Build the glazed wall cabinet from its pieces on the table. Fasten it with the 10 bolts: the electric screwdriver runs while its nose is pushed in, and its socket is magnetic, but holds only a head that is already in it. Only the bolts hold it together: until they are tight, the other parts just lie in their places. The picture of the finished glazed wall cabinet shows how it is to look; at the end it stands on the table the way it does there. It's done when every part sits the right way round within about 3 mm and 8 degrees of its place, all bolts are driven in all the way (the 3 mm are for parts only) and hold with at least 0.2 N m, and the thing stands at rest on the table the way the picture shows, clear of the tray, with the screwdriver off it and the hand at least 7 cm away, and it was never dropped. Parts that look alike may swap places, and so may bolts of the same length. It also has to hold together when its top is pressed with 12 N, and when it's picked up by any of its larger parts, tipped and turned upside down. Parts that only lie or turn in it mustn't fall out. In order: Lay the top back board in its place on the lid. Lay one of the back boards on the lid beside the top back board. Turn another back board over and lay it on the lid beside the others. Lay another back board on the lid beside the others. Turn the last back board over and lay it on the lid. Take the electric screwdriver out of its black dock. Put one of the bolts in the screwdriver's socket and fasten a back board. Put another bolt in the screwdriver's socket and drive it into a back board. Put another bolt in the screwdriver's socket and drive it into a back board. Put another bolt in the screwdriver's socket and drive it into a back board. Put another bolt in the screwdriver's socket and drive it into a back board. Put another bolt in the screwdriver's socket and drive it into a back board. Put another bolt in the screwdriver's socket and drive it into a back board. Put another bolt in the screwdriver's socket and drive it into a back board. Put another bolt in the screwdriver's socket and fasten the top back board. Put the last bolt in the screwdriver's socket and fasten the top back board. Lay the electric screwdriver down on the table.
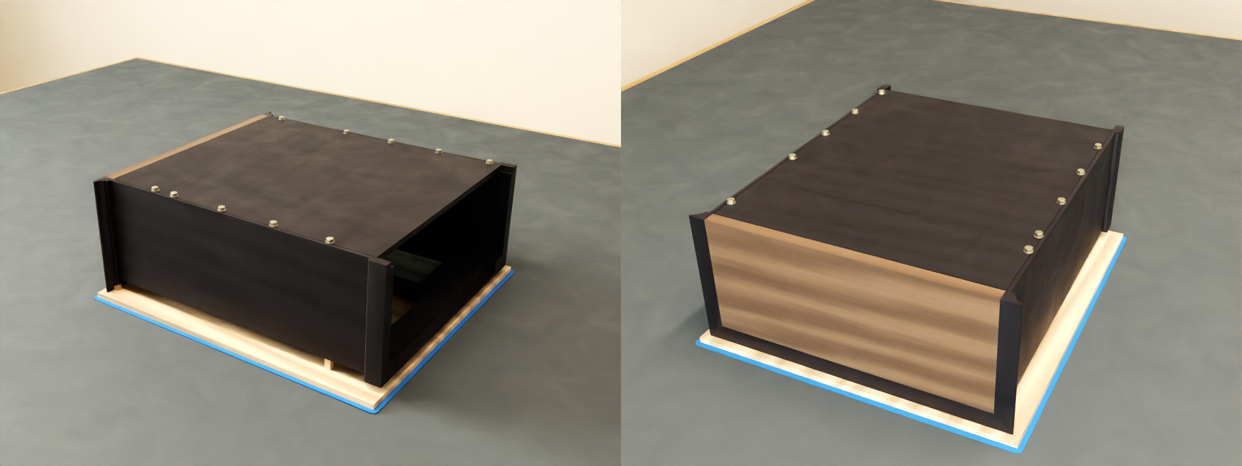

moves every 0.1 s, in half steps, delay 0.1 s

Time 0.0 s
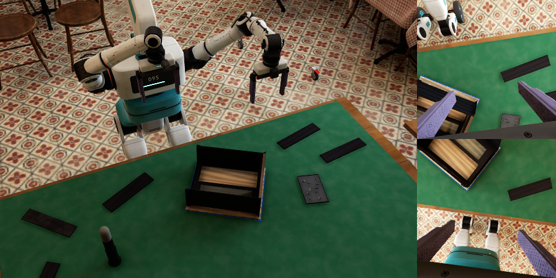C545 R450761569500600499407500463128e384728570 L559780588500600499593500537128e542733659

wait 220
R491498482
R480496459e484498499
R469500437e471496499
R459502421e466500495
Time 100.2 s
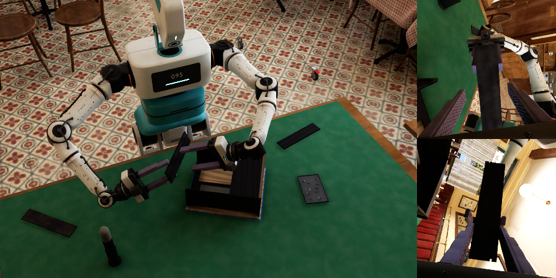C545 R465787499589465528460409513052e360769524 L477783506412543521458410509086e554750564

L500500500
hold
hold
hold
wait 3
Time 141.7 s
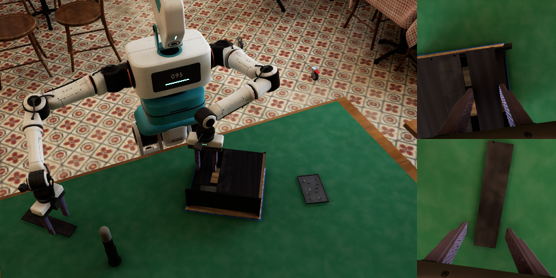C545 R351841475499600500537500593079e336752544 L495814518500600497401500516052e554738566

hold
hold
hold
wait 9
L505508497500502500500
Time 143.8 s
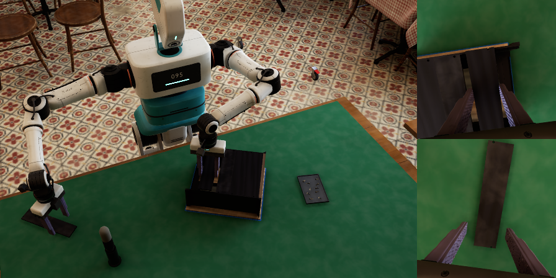C545 R351841474499600500537500593079e336752544 L497820517500600496401500516052e555741566

L501506511
L500506513
L500508513504502499500
L500508513509502499500
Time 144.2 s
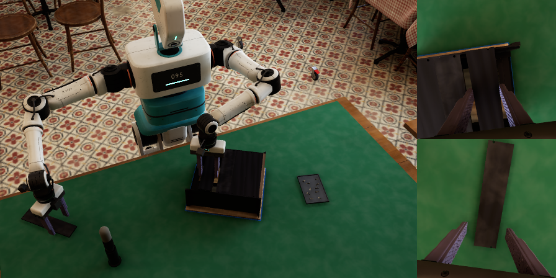C545 R351841474499600500537500593079e336752544 L497820517500600495401501516052e556741566

L500508513509500499500
L500506513
L501506511507502498500
hold
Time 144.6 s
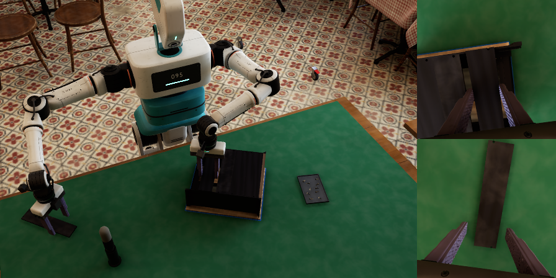C545 R351841474499600501537500593079e336752544 L497821517501600498401501516052e555742565

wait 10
L499506510504502499514
L499506510504502499507
hold
hold
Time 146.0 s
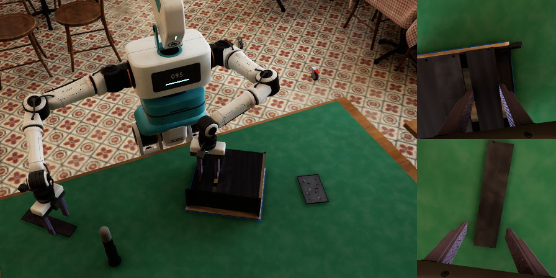C545 R351841475499600500537500593079e336752544 L497821518501600499401501516056e554742565

hold
hold
L502498501
L500486500
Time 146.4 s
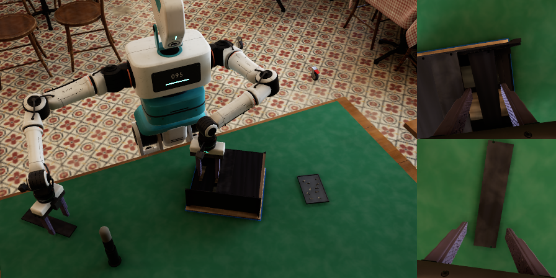C545 R351841475499600500537500593079e336752544 L497822518501600500401501517059e554742565

L500474500
L495476503
L486482504
L462490512
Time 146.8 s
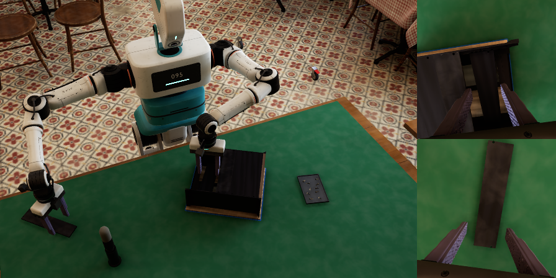C545 R351841475499600500537500593079e336752544 L496818519501600500401501517059e554740565

L437496523e466488482
L428502531
R500502500 L432508532
R502514501 L458518519
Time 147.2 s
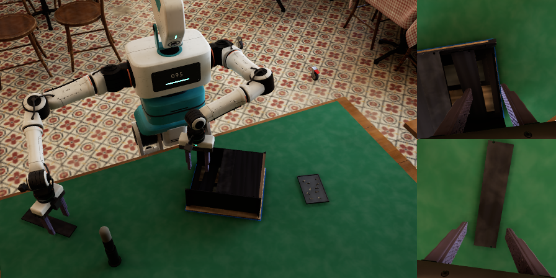C545 R351841475500600500537500593079e336751544 L485817523501600500401501517059e548738562

R504526499500500500494 L485524506
R506530500 L503526497
R506528502500500500488 L512522496
R503524503 L518514496
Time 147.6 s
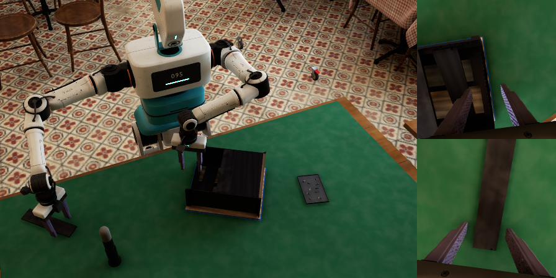C545 R352846474500600500537500593079e337752543 L479821526501600500401501517059e544741560

R501516503500500500460 L522506497
R499508502500500500460 L520502498
R499504502500500500490 L515500499
R499504502500500500490 L510500497
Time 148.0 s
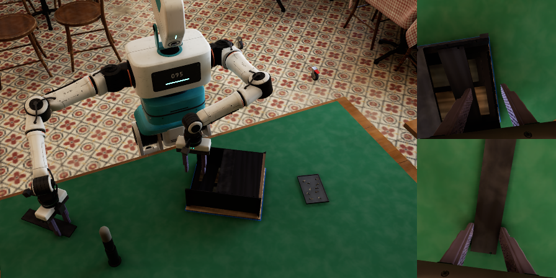C545 R352849475499600500537500593052e338753542 L484823525501600500401501517059e547742561

R499504502500500500490 L507500498
hold
hold
L500500500
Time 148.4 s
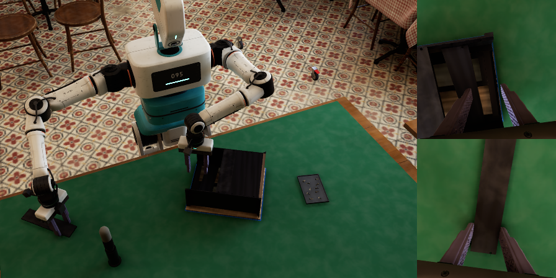C545 R352849475499600500537500593052e338753542 L485823525501600500401501517059e549742562

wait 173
L501502496
L512502483497500501500
L523502470496500501500
L526500462494500500500
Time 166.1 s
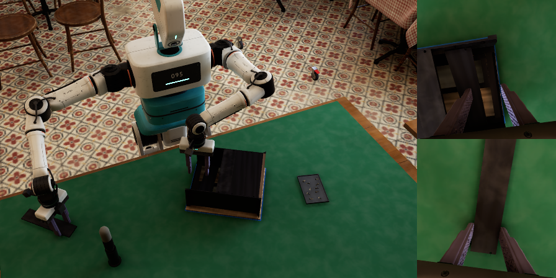C545 R352849475500600500537500593052e338753542 L487824522501600499401501517059e549742562

L524500462493500502500
L524500462493500502500
L522502465
L518504477496500499500
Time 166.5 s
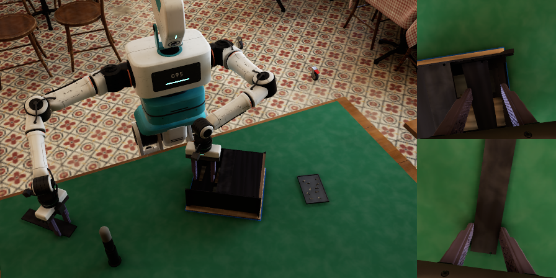C545 R352849475499600500537500593052e338753542 L493824514500600494401501517059e551743563

L515506488
hold
L503502499
hold
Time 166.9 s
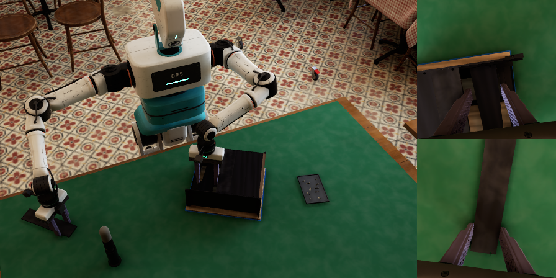C545 R352849475500600500537500593052e338753542 L495825511500600493401501517059e552744563

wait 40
L498504499
L498510499
L500514500501498503500
L500514500
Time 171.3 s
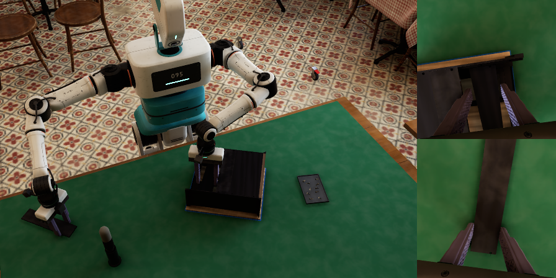C545 R352849475500600500537500593052e338753542 L495826512500600493401501517059e552744563

L501514498500500500500
L501512498
L503510499
L503508499
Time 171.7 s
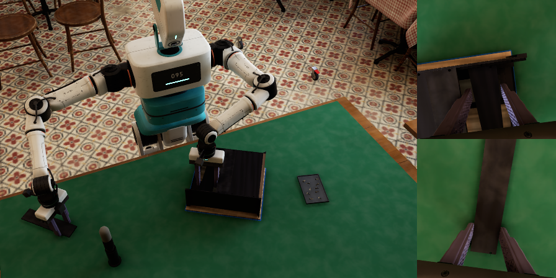C545 R352849475500600500537500593052e338753542 L495829511500600494401501516059e552746563

L501506498
L498506499
hold
hold
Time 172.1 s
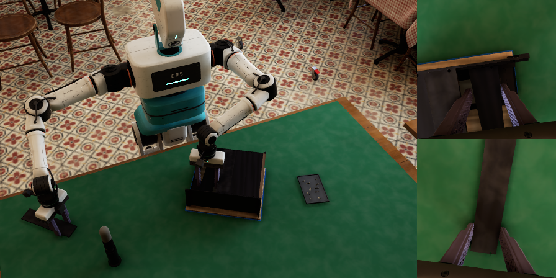C545 R352849475500600500537500593052e338753542 L495830511500600494401501516059e552747563

L498500499500500500460
L498500499500500500460
L498500499500500500460
L500500500500500500490
L500500500500500500490
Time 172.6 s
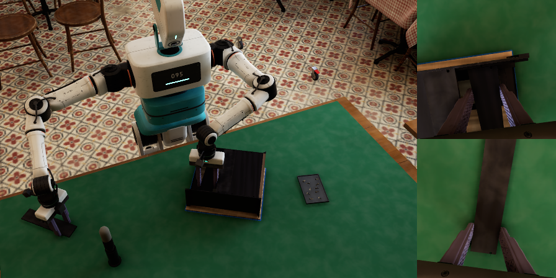C545 R352849475500600500537500593052e338753542 L495830511500600493401501516052e552747563

L500500500500500500490
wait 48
L500496500498500499500
L502492501496500501500
L502486501494500500500
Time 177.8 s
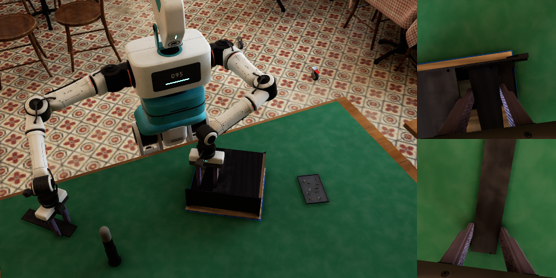C545 R352849475500600500537500593052e338753542 L495830511500600492401501516052e552746563

L499484502493500502500
L497482501495500503500
L498480499496500501500
L497478497
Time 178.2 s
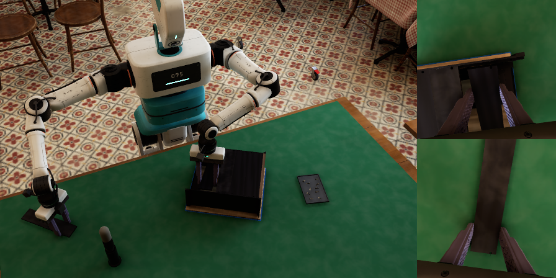C545 R352849475500600500537500593052e338753542 L495826512498599487401500516052e555744565

L497478495
L497480495504500499500
L496482494509500499500
L496484494511500498500
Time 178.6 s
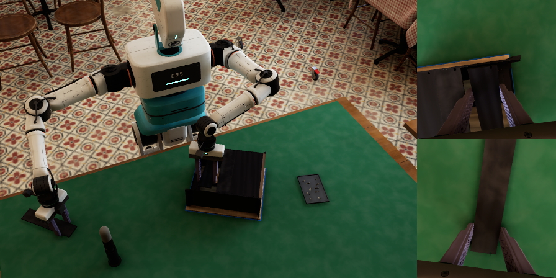C545 R352849475500600500537500593052e338753542 L495821511499599489401501516052e554742565

L496486492514500496500
L496488492516500497500
L496488494516500497500
L495488496516500497500
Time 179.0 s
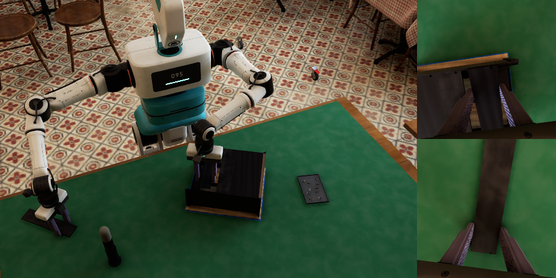C545 R352849475500600500537500593052e338753542 L494818509501600500401501516052e548741562

L495490496518500498500
L497492497518500498500
L499494497516500497500
L498496499512500496500
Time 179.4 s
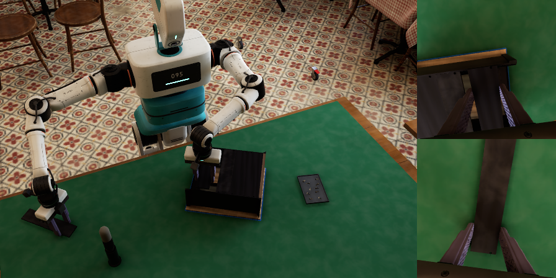C545 R352849475500600500537500593052e338753542 L493816509503599513401501516052e540742558

L498500499510500497500
L498502499507500498500
L500502500504500499500
hold
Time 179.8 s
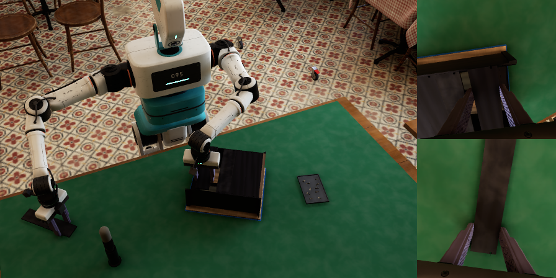C545 R352849475500600500537500593052e338753542 L493816509505598520401501516052e534743556

hold
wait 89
L502500501
L508508503497500501500
L511516504
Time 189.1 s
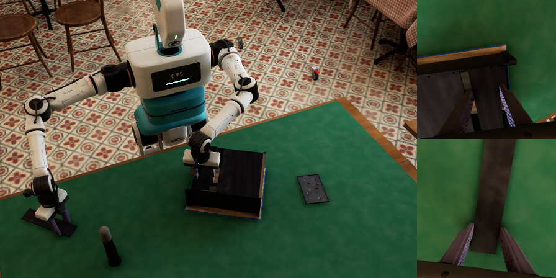C545 R352849475500600500537500593052e338753542 L493816509505598520401501516052e534744556

L509516503497500501500
L505512504
L503510505
L501508504
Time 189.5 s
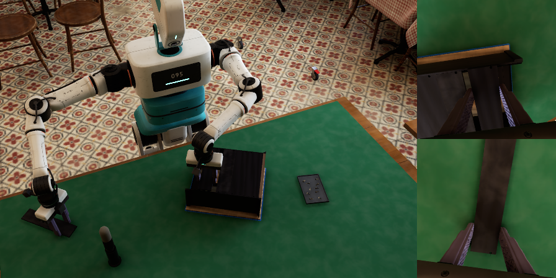C545 R352849475500600500537500593052e338753542 L495819510504598518401501516052e538745557

L501506503
L501506503
L501506504
L501504504
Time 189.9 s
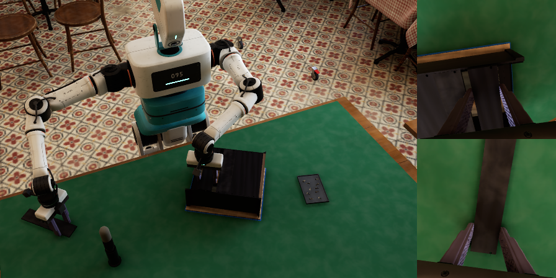C545 R352849475500600500537500593052e338753542 L495820511504598519401501516052e538745557

L499504502500500500500
L499506502503500499500
L499508502504500499500
L499508502504500499500
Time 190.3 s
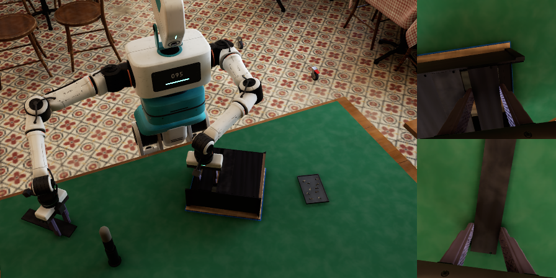C545 R352849475500600500537500593052e338753542 L495821511504598520401501516052e538746557

L500508500
L498506499502500501500
hold
hold
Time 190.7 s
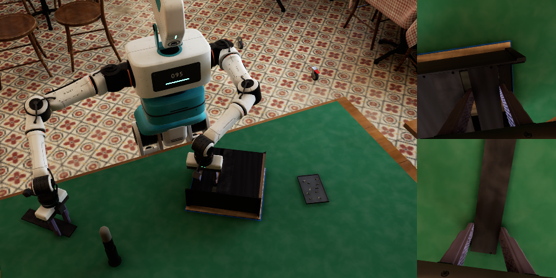C545 R352849475499600500537500593052e338753542 L495822511504597522401501516052e536747556

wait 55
L500508500502500501514
L500508500502500501507
hold
hold
hold
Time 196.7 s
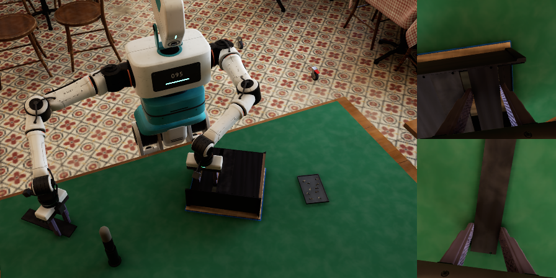C545 R352849475500600500537500593052e338753542 L495822511504597522401501516065e536747556

hold
L500498500
L499488497
L499476497
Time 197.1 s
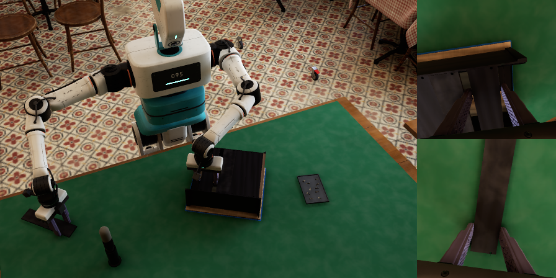C545 R352849475500600500537500593052e338753542 L495823511504597523401501516059e536747556

L494474504
L489480513498500499500
L470486532
L447492550e501482503
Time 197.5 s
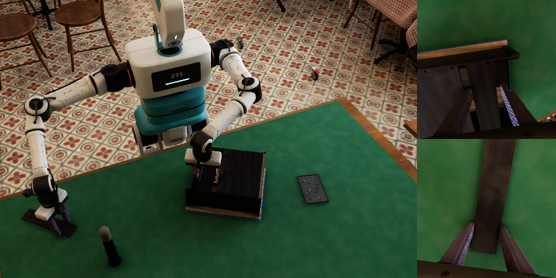C545 R352849475500600500537500593052e338753542 L493817513505598522401501516059e537744557

L434500558
L430508557
L451518538
L485528514502500501500
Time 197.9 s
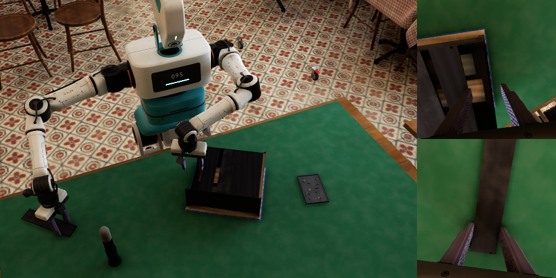C545 R352849475500600500537500593052e337753542 L479818525505598521401501516059e536742557

L506528502
L511524498
L518516496
L523508495
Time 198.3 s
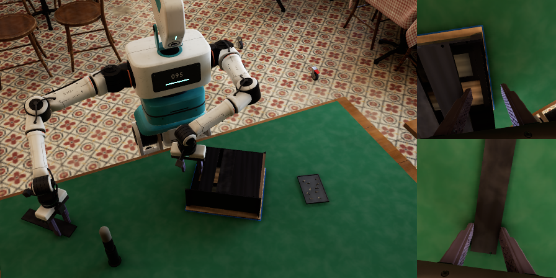C545 R352849475500600500537500593052e338753542 L480824526505597522401501516059e535745556

L523502495
L518500496
L514500496
L508500496
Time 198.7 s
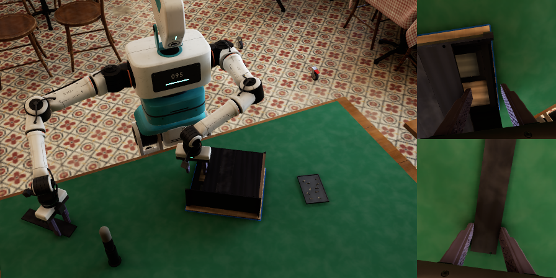C545 R352849475500600500537500593052e338753542 L485824525504597522401501516058e539745557

hold
hold
hold
hold
L507502498
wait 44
R500502500 L505502497
R500480500 L498500499
R503448499 L490496499
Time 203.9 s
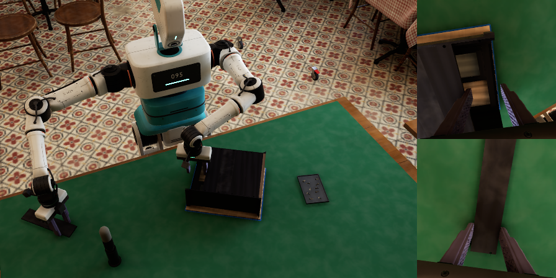C545 R352849475500600500537500593052e338753542 L485824525504597522401500516058e539745557

R516424491498506489500 L489474496
R531416483496512475500 L496448494499500502504
R539412477496514469500 L501438485502506518500
R547408474495516465500 L503440478504516539508
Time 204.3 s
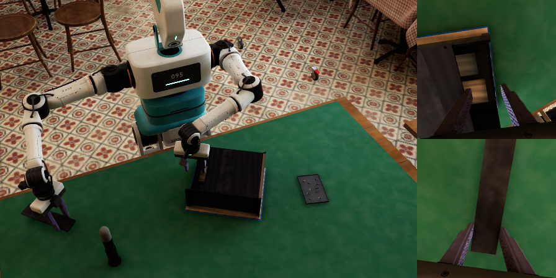C545 R356835473509600498541498591052e335751546 L483818524504597522401500516059e538742557

R551406469496516463500 L505442474502520551500
R550404466496516463500 L503442472500518555504
R551406467498516461500 L501440471498518556500
R556410472499514460500e505486491 L503440473494518555504
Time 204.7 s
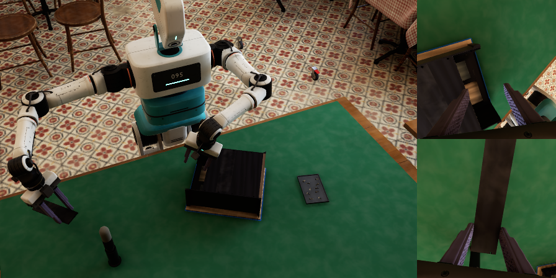C545 R367813466535593492550489586052e335750546 L484805518473593525410466529071e548745561

R568416474500514458500 L503438472492516554500
R580424476500516456500 L503438472490514556504
R595442475503516454500 L504440470486512554500
R606458475503514454500 L506440470484510554504
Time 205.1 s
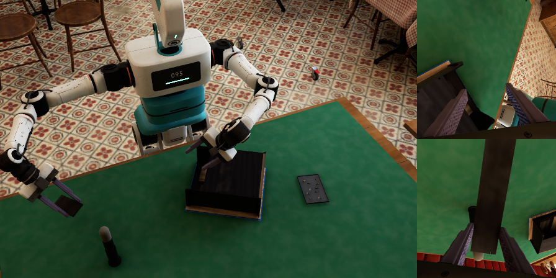C545 R381795460562577486554472580052e336748545 L485791512439575525436435542079e554751564

R610472480504512457500 L500448475482508553500
R609482489503510459500 L492460480483506549500
R608488499504508457500 L481474487488504534500
R609490509506508458500 L472490495494502517500
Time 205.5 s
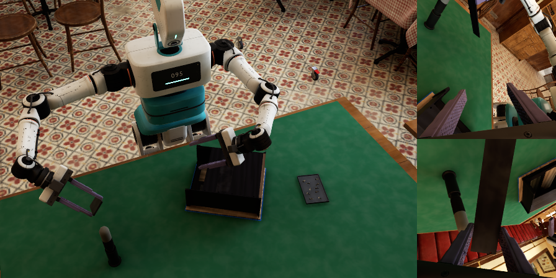C545 R406787456582554482548452573052e337750543 L485779507416549522469422555083e554758565

R608490524506508458500 L461506502
R604488535507506456500e499510502 L457516509
R598488548507504456500 L470512509
R592492559508502458500 L489506502
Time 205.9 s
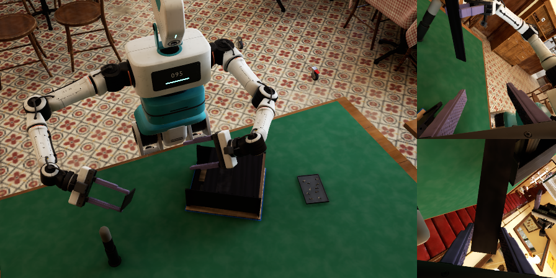C545 R430785461594525479533435568052e337753543 L477779507412543521475422557083e553761565

R584496569507502460500
R578494575507500460500
R568492580508498458500e510528489
R559488581508496458500
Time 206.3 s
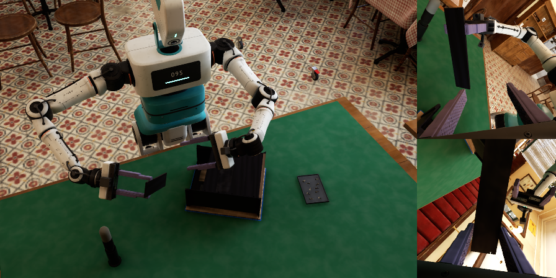C545 R449783475597496478511424564052e338758543 L476780507412543521475422557083e553762565

R551484581507496460500
R544484582507496462500
R532488572505496468500
R522494554504496476500e518528485
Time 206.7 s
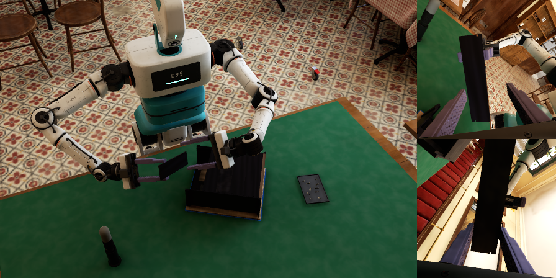C545 R460780494592468479486421559052e341766540 L476780507412543521475422557083e553762565

R512498532502498488500
hold
R501498503500498500500
R500500500
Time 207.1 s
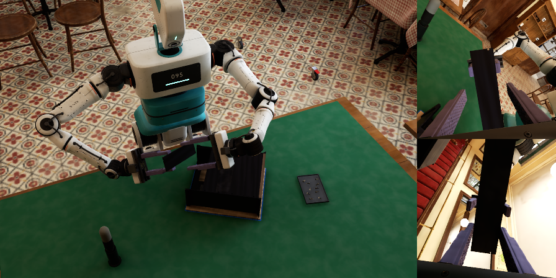C545 R464779501589458480476422557052e344770538 L476780507412543521475422557083e553763565

hold
hold
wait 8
L493504502499498502500
L475512506
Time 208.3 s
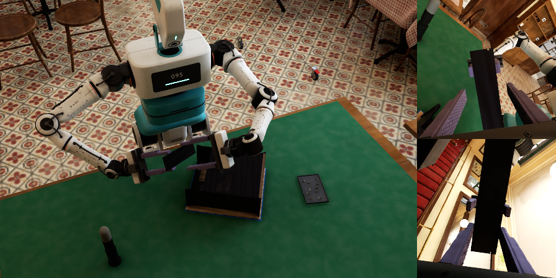C545 R464779501589458480476422557052e344770538 L476780507412543521475422557083e553763565

L465518509499498502494
L463520509
L470518507500500500486
L477512505
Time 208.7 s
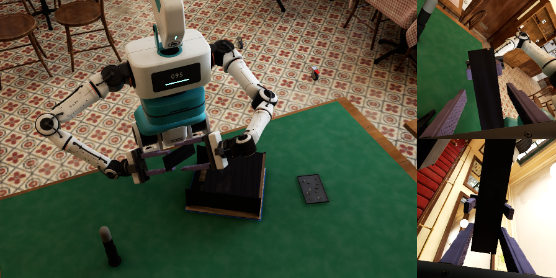C545 R464779501589458480476422557052e344770538 L469784509411542520475422557077e553766565

L486506504
L495502503
hold
hold
